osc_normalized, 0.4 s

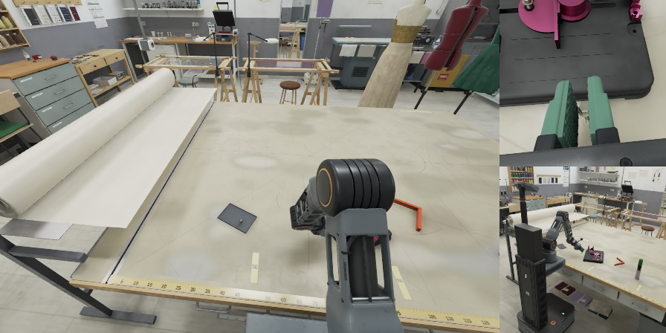R 488 -100 846, 31 -76 -58, -87 -47 15, 13. Base. Camera 25 174 1502, 76 7 -64, 9 -100 0

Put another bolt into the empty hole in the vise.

[-0.117, -0.584, 0.066, -0.286, -0.268, -0.223, 0.84, 0.000, 0.000, 0.000]
